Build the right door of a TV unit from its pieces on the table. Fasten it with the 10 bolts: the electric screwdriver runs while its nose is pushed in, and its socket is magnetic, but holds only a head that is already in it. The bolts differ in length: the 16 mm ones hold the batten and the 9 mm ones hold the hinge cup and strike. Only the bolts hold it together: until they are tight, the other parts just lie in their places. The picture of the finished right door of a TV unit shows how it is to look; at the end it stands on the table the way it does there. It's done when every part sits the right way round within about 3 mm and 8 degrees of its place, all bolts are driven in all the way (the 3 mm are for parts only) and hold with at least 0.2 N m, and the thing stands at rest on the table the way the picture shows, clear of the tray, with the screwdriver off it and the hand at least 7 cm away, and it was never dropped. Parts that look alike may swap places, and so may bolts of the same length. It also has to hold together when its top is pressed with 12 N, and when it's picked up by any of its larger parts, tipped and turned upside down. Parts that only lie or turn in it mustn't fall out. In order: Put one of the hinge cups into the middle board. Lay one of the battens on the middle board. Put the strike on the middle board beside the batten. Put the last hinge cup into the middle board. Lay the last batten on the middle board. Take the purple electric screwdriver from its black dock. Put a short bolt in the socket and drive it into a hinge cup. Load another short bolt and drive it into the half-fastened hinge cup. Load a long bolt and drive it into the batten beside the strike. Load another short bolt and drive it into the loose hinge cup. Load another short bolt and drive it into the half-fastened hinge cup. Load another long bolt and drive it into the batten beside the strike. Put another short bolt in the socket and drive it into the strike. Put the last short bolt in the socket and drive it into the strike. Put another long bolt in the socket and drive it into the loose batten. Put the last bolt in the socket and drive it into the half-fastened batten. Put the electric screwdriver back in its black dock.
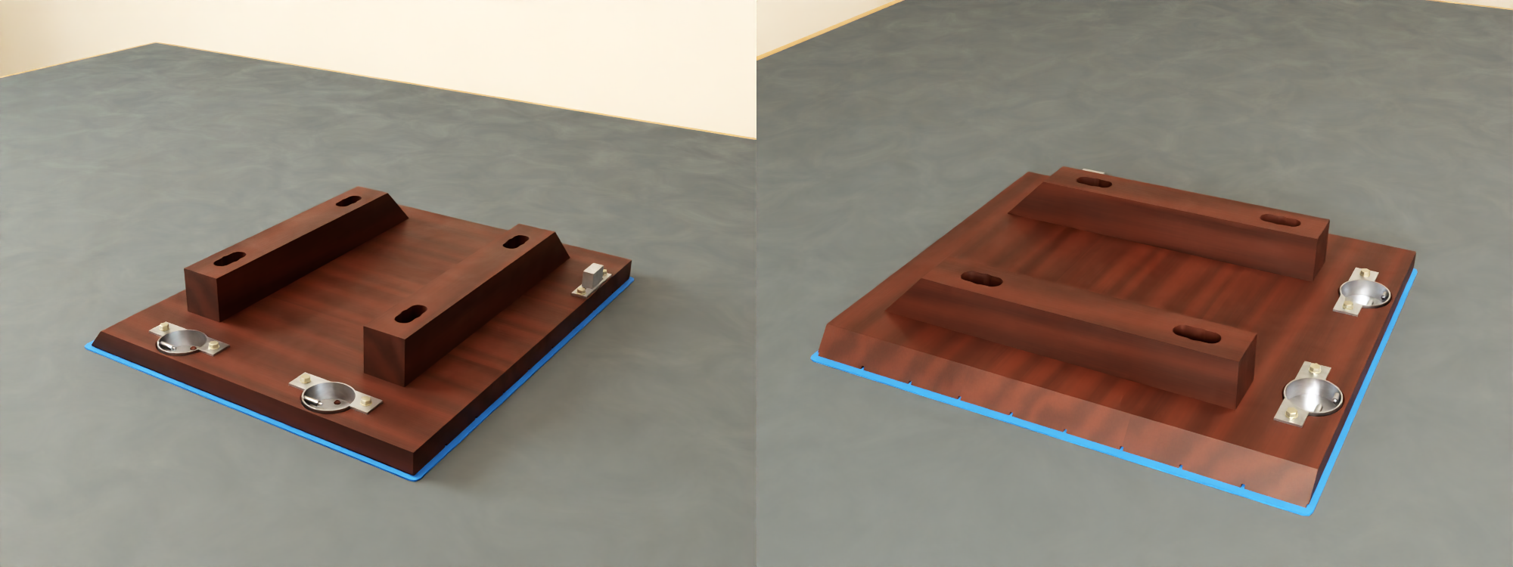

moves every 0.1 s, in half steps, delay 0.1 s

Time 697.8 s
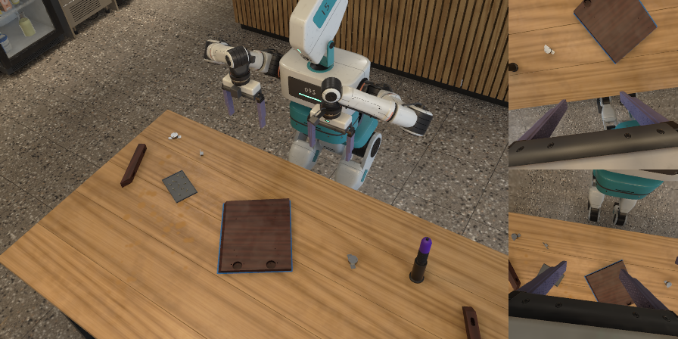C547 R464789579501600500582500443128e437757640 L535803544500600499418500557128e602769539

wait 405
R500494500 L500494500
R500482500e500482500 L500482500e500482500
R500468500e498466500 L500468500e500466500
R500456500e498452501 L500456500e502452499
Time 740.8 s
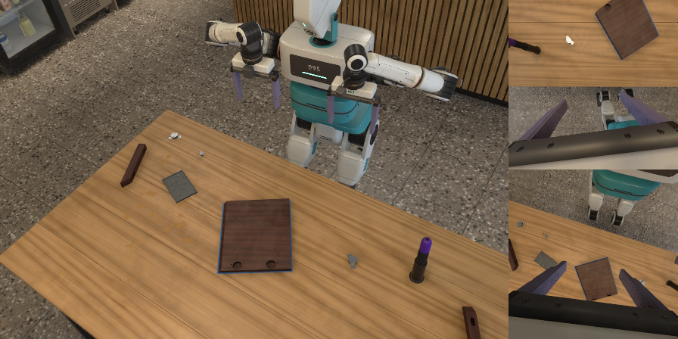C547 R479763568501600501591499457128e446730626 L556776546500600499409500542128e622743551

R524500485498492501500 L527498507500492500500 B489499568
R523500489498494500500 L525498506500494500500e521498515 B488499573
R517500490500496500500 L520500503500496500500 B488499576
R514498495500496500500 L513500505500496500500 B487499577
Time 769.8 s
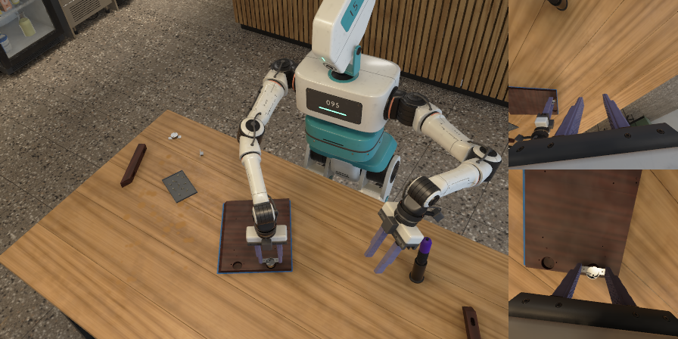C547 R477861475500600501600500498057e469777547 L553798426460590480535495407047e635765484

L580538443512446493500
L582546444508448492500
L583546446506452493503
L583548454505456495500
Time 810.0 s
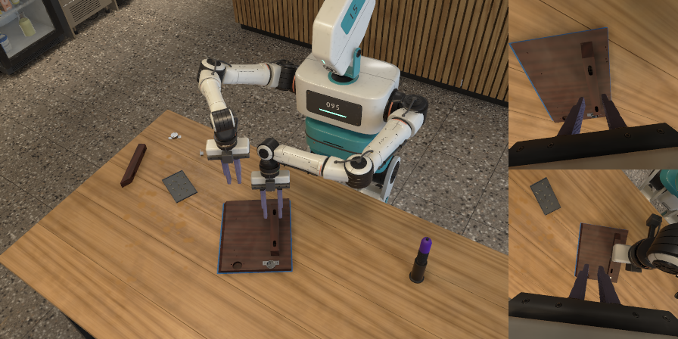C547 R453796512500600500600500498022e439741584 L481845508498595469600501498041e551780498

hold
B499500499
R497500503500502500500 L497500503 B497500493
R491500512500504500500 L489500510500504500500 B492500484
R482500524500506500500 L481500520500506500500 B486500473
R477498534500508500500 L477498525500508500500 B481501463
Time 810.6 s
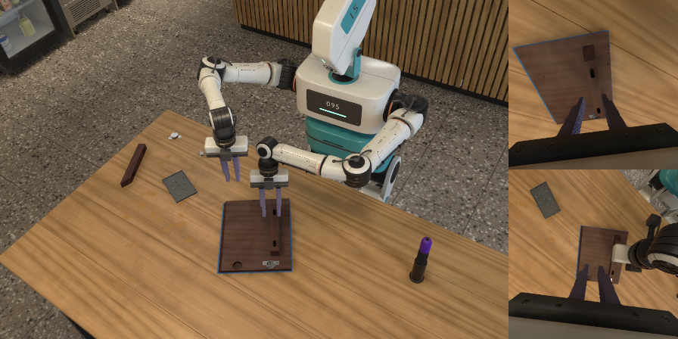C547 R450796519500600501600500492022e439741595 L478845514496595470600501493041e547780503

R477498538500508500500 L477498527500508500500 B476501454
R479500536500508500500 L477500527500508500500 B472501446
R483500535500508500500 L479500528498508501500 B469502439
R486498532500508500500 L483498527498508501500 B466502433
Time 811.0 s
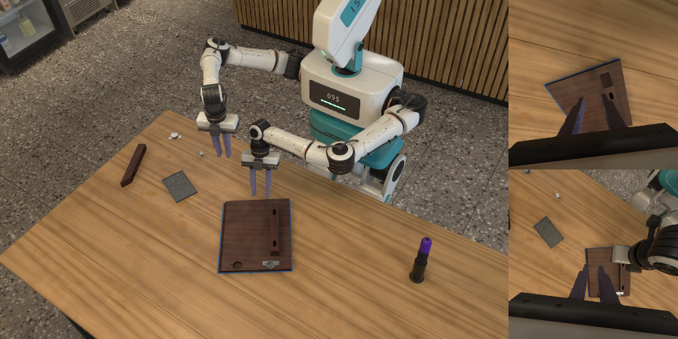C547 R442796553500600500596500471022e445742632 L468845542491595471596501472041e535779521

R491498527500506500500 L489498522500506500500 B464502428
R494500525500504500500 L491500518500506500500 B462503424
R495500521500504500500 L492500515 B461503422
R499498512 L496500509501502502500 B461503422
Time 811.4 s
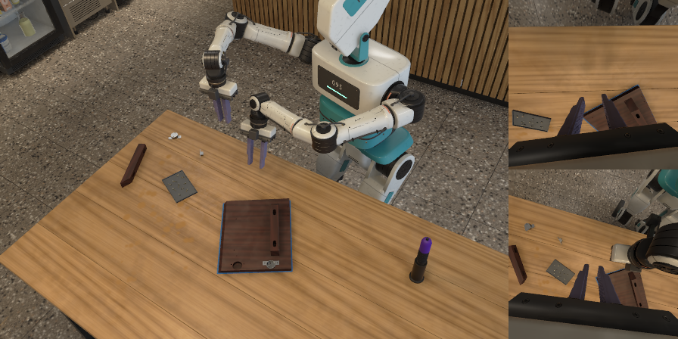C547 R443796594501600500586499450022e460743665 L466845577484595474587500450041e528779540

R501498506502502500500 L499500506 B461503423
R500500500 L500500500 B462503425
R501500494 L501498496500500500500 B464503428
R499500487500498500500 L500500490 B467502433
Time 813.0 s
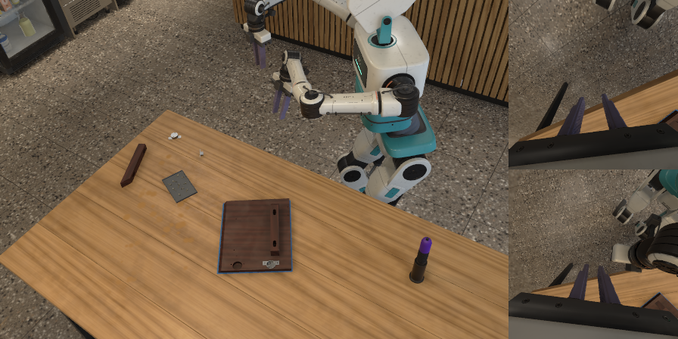C547 R476796671500600501553500415022e526741724 L488844645473595485554502416041e520779582

R517502541498510500500 L508500537500510500500 B553497437
R517500533500508498500 L507500529500508500500 B558497431
R514500526500506498500 L507500522500506500500 B560496427
R512500517500504500500 L506502516500506500500 B561496426
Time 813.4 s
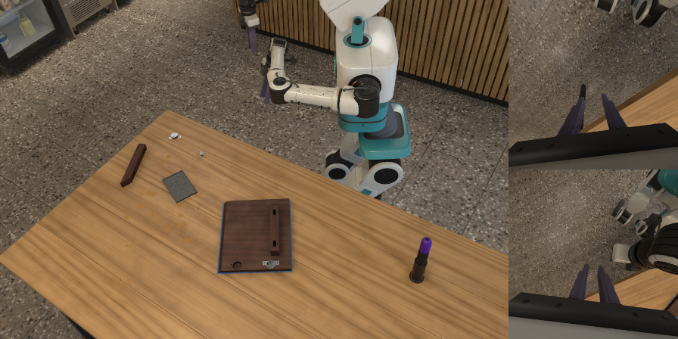C547 R468796703500600500529500404022e528743744 L473845675470595492530501405041e492779605

R508500510500502500500 L506500510 B559496429
R500500500e501492496 L502500500 B556496433
R494500492 L496500493500498500500 B550497440
R487498487500496500500 L491500487500496500500 B542498449
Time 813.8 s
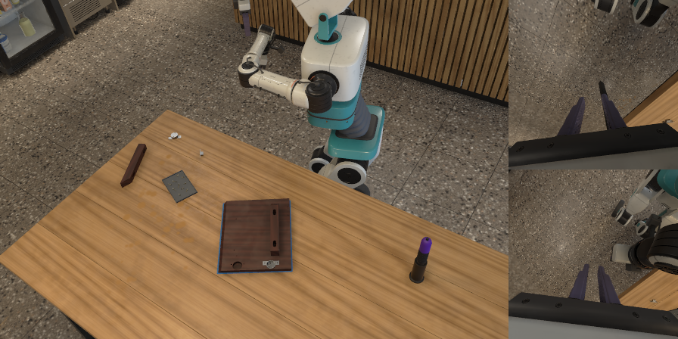C547 R462796734500600499506499400022e531742761 L461845706469595499506501400041e464779633

R480500481500492500500 L486498482500494500500 B533498459
R473498475502492500500 L481498475502492500500 B523499471
R468498472502490500500 L476498470502490500500 B512500485
R461498466500488500500 L472498464500488500500 B504500498
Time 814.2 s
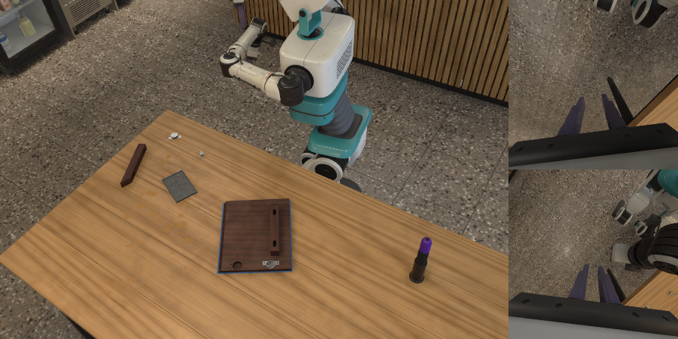C547 R457796749501600499497499400022e528742767 L453845721470595502497501400041e447779649

R461498464500488500500 L472498464500488500500 B501500509
R463500466502490500500 L475500467500490500500 B502500518
R466502469502492500500 L476502470500490500500 B505500526
R472502473500492500500 L480502472500492500500 B507501534
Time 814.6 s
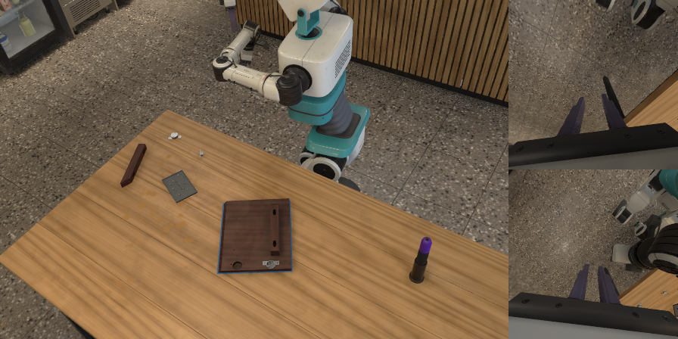C547 R443796738501600500509500400022e510741760 L443845710469595499510502400041e439779638

R475500475500492502500 L482500473498492500500 B509501542
R478500472500492502500 L484500473498492500500 B510500550
R480500472500494500500 L487500476500494500500 B511500556
R483500475500494500500e483494477 L491500477500494500500 B512501562
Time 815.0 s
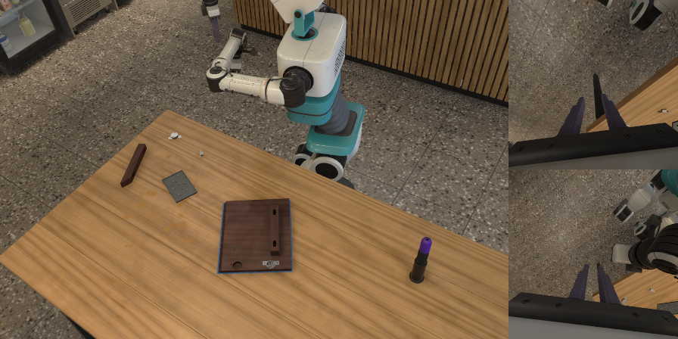C547 R426796722501600500526500403022e492741753 L430845694470595493526501404041e436779625

R485500476500494500500 L493500478500494500500 B513501568
R489500479500494502500 L493500480500494500500 B513501572
R492500482500496502500 L496500483500496500500 B514501575
R494500484500496500500 L497500485498496500500 B514501578
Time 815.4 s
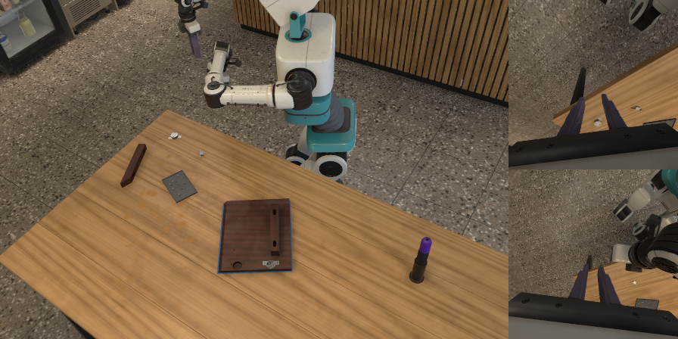C547 R403796689501600500552499415022e456741733 L415845663473595485552502415041e437779595

R496500485 L499500487 B515501580
R498500489500498500500 L500500492500498500500 B515501581
L501500494 B515501580
R500500500500500502500 L500500498 B514501578
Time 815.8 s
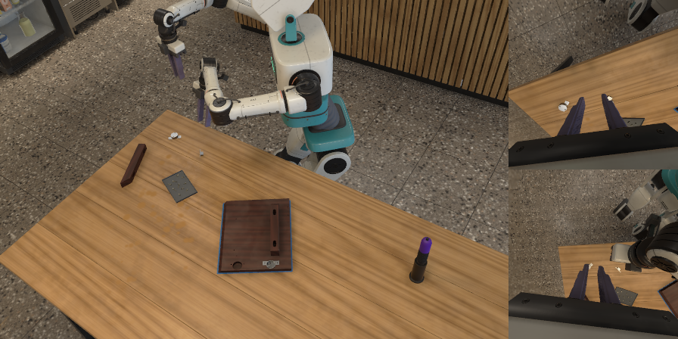C547 R390796653501600500573499432022e430741709 L408845631478595479573502432041e447780572

R500500502 L500500502 B514501576
R501498506 L499500506 B513501573
R500500510500502500500 L498500510500502500500 B513501569
R498500516500504500500 L497498514500504500500 B512501563
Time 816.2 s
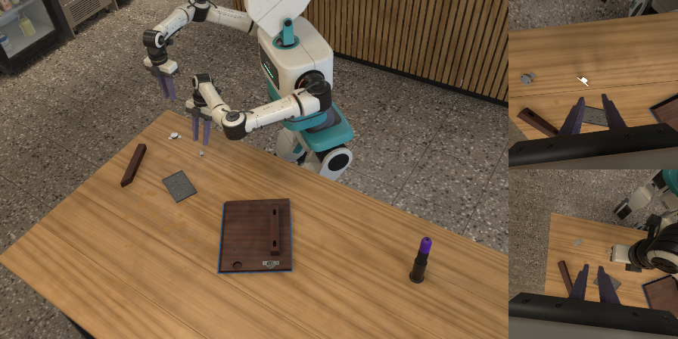C547 R386796621501600500587500450022e413741686 L408845604484595474587502450041e460780555

R495500519500504500500 L494500517500504500500 B511501557
R494500523500506500500 L491500518500504500500 B509500551
R494500525500506500500 L491500520500506500500 B508500544
R491500529500506500500 L490500522500506500500 B507500535
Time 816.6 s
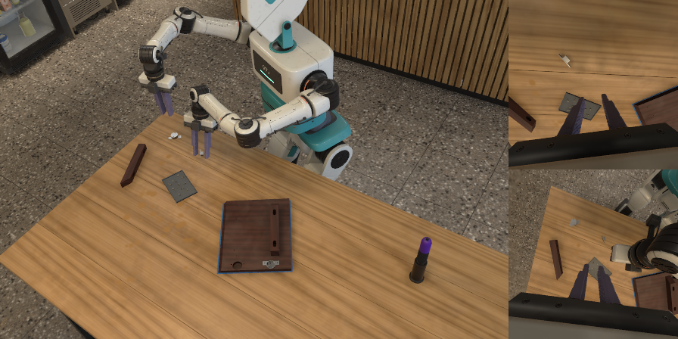C547 R386796600501600501592500462022e403741671 L411845587487595472593502463041e469780548

R491500531500506500500 L488500524500506500500 B505500527
R490500533500508500500 L486500525500508500500 B503500519
R490498535498508500500 L487498528498508500500 B502500510
R490498535498508500500 L487498528498508500500
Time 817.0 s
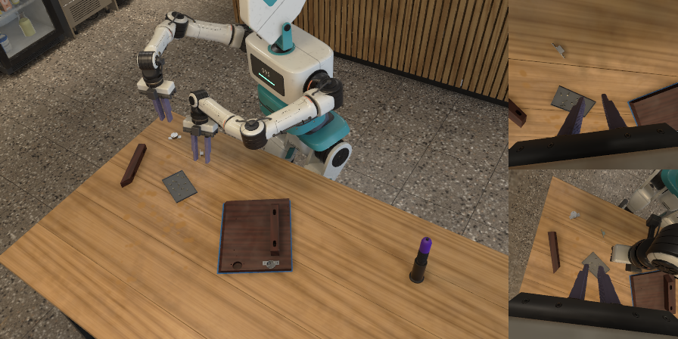C547 R386796596500600501593500464022e399741668 L411845583488595472594501465041e471779548

R491500531500506500500e499494529 L486500523500506500500
R495500521502504500500 L492500517500504502500
R498500510 L496500509500502502500
hold
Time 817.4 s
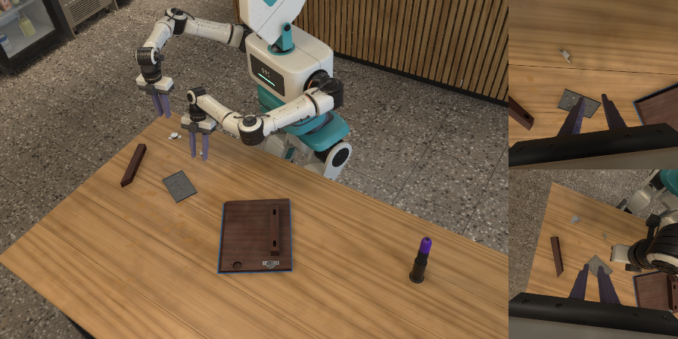C547 R384796602500600500592500460022e398741674 L409845587487595472592501461041e469779552

hold
R500500500
hold
hold
hold
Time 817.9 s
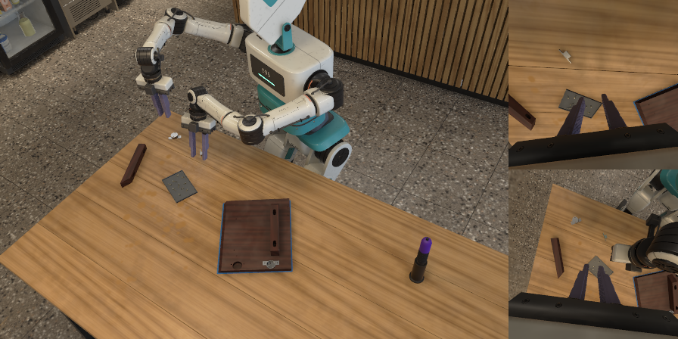C547 R384796602500600501592500460022e398741674 L408845588487595472592501461041e469779553

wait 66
L506500493
L515498479
L530494460
L545492441
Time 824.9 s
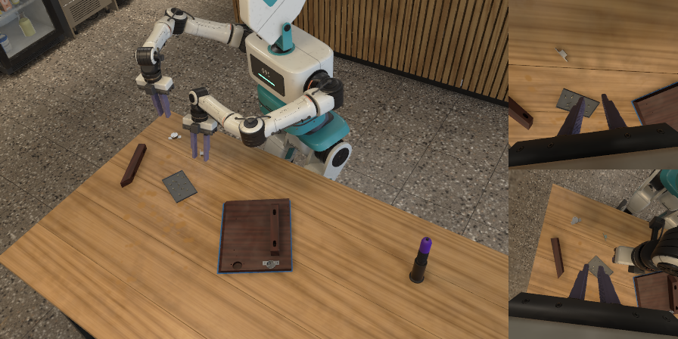C547 R384796602500600501592500460022e398741674 L411844585486595472592502461041e470779550

R504508501500504500524 L554492429
R509524506500514502500 L556488423
R516544512499524504540 L554486422
R526564519499534504500 L551488426
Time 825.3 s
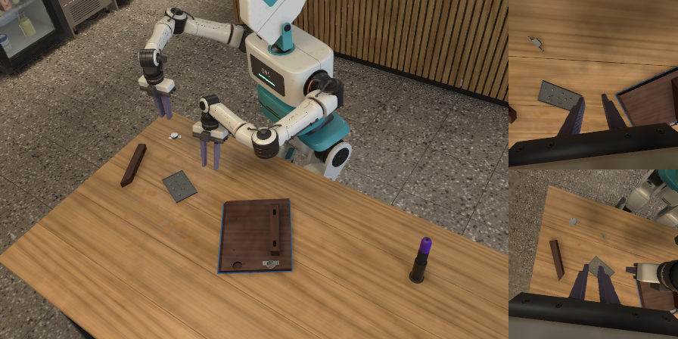C547 R385800603499600500589501454022e397741675 L422842569486595472592502461041e481778534

R531578524499542504500 L545490435
R531582524497544503500 L535492451
R529584524497546505500e494514525 L524494469
R529586524497546505500
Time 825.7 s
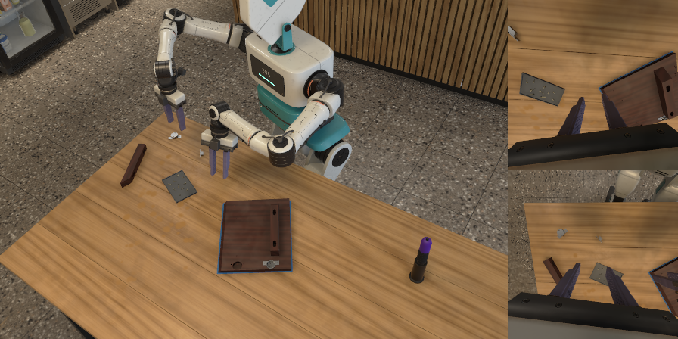C547 R392817608496600500570503428062e395746682 L432840557486595472592502460041e493777523

R531588524495546503500
R529590524495546503500 L500502500
R529590524495546505500e493522502
R531588524495546505500
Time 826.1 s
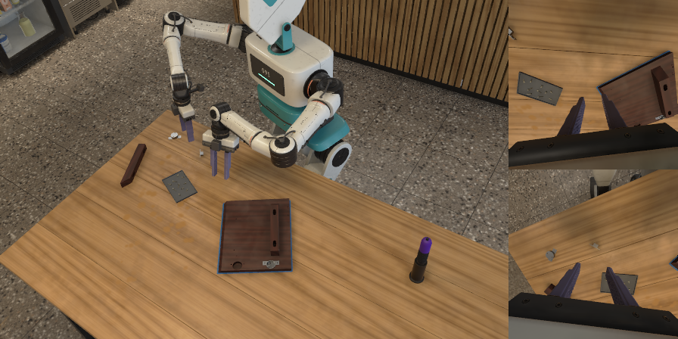C547 R399839614491600499536502407062e393751685 L432840556487595472592501461041e495777522

R529586524495542503500
R520580517495532503500
R512570509495522503500
R503556503
